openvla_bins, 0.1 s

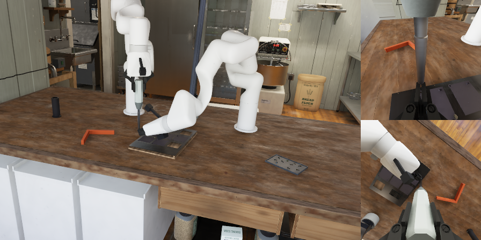R -181 -148 1319, -4 94 34, -95 6 -29, 34. L -168 51 1377, -77 23 60, 54 -27 80, 2. Camera 604, 5 -94 -35

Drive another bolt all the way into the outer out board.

129 128 127 128 128 128 0 128 128 128 128 128 128 0
